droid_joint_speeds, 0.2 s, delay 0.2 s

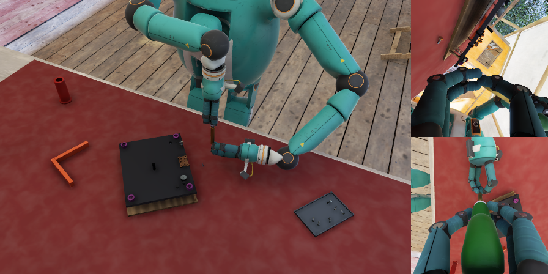R joints 103 3 -65 59 85 -98 59, 429 165 221, -2 -2 -100, 95 30 -3, 18, tips 0 -18 145, 12 20 146, -12 15 147. L joints 32 61 -55 86 0 52 -94, 433 166 93, 26 -97 0, 58 15 80, 0, tips 0 5 129, 12 -4 130, -12 -4 130. Torso joints 475. Base. Camera 1147 494 918, -64 -31 -70, -44 90 1

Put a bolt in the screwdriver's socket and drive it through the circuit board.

[0.00, 0.00, 0.00, 0.00, 0.00, 0.00, 0.00, 0.97, 0.000, 0.000, 0.000, 0.000, 0.000, 0.000, 0.000, 0.000, 0.000, 0.00, 0.00, 0.00, 0.00, 0.00, 0.00, 0.00, 0.90, 0.000, 0.000, 0.000, 0.000, 0.000, 0.000, 0.000, 0.000, 0.000, 0.000, 0.000, 0.000, 0.00]
